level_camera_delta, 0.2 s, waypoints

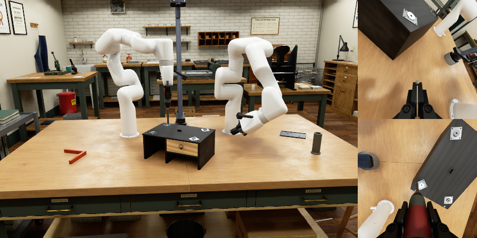R -64 276 1469, 2 100 0, 8 0 -100, 36. L 293 469 1402, -76 56 32, -7 -56 82, 2. Camera 585, 0 27 96, 100 1 0

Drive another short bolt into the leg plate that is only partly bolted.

R500508500499500499464 L450490520489508517498
